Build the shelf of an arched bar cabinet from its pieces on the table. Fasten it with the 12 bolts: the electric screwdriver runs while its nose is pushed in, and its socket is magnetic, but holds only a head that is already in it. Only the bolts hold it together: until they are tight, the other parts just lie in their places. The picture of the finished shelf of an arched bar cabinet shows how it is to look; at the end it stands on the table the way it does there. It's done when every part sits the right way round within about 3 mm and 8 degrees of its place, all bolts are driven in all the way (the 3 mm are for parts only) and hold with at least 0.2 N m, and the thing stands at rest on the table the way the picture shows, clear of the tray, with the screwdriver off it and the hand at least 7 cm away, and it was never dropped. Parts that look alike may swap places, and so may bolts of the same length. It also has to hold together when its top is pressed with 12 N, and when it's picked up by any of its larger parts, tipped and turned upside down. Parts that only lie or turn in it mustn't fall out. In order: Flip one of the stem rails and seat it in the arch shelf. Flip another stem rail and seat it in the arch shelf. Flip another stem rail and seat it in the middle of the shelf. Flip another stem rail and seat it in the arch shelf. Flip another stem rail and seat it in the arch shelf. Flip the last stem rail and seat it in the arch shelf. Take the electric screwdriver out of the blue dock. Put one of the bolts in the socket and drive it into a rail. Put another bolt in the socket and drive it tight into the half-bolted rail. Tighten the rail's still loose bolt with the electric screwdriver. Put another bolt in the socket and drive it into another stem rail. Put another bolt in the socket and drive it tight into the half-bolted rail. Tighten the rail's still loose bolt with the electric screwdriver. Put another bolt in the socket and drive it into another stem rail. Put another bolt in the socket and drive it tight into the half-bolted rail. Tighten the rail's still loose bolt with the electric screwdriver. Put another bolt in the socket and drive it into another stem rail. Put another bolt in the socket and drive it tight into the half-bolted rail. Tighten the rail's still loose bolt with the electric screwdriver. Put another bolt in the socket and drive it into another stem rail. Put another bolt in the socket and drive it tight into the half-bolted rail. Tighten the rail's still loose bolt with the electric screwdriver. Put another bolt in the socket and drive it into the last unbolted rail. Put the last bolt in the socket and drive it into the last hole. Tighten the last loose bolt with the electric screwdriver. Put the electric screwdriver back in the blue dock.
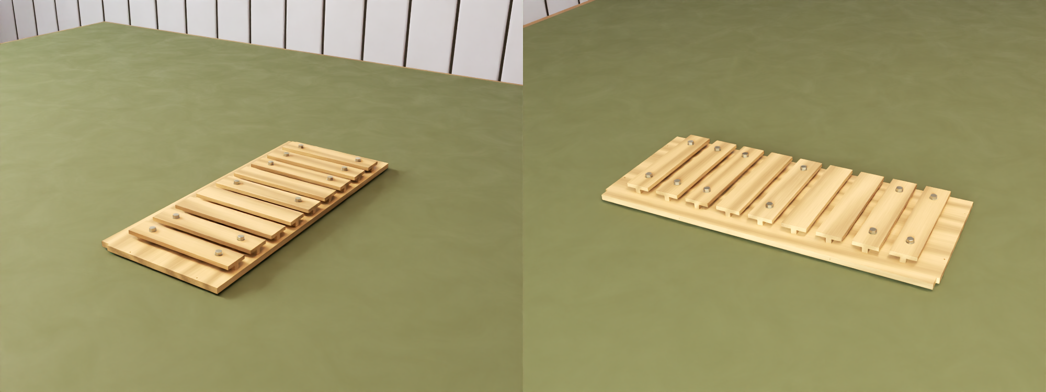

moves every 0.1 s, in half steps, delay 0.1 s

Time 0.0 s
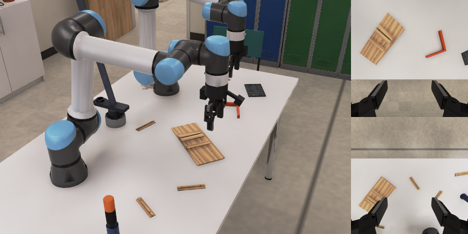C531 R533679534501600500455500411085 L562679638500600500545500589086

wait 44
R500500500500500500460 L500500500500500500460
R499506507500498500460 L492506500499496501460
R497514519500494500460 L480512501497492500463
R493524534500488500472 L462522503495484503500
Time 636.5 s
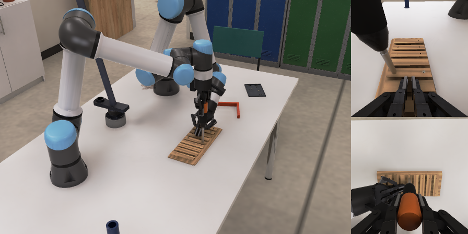C531 R528708606502600499454500411033 L523744617464564432412500547008

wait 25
R501504499
R501502499
R500496500
R500490500
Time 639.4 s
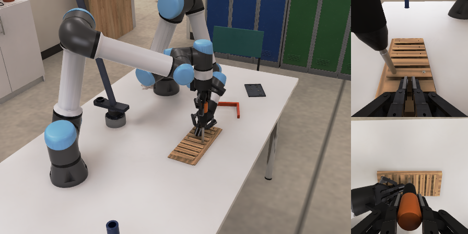C531 R528707605502600499453500411033 L523744617464564432412500547008

R496482502
R493472505
R482472511
R468480514
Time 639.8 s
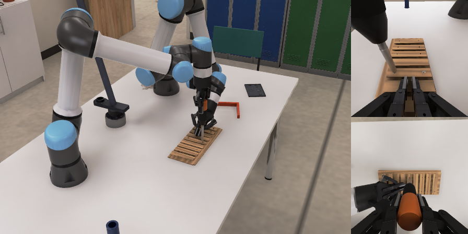C531 R527704606503600499453501412033 L523744617464564432412500547008

R456488522
R448494528
R449500527
R460502521
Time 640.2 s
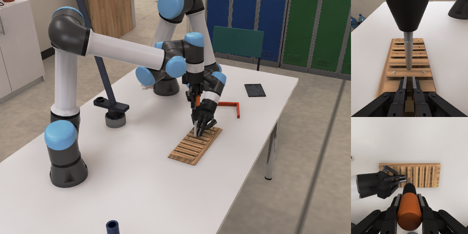C531 R518701611502600499453500412033 L523744617464564432412500547008

R475504513
R488504505
R495502503
hold
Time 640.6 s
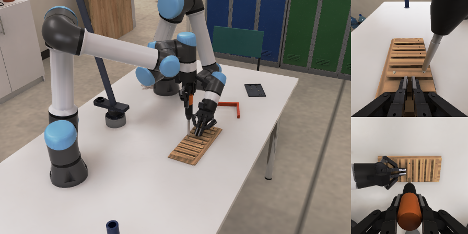C531 R512702614502600499453500412033 L523744617464564432412500547008

hold
hold
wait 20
R500502500
R500504500
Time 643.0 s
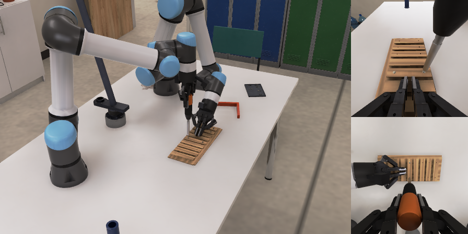C531 R512703614502600499453500412033 L523744617464564432412500547008

R499508499
R499510499
R500510500
R500506500
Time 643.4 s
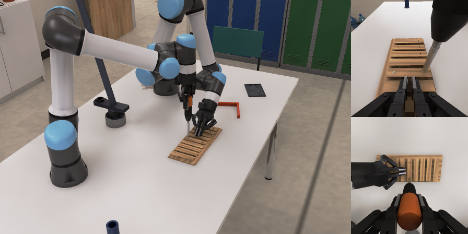C531 R511705614502600499453500412033 L523744617464564432412500547008

R500504500
R500506500
R500506500
R500506500
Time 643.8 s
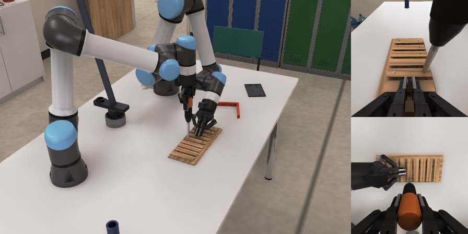C531 R512706614502600499453500412033 L523744617464564432412500547008

R500508500
R500508500
R500510500
hold
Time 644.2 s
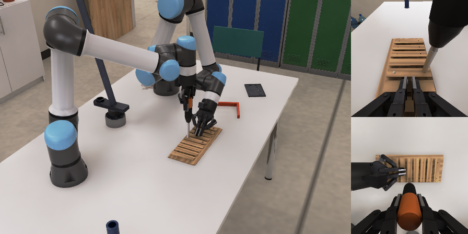C531 R512706614502600499453500412033 L523744617464564432412500547008

R500508500
R499508499
hold
hold
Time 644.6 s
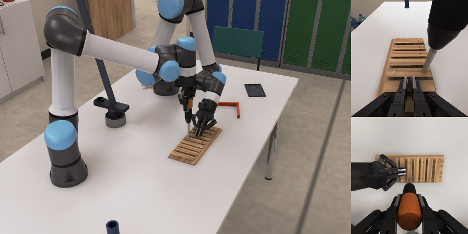C531 R512707614502600500453501411033 L523744617464564432412500547008

R500508500
hold
R500510500
hold
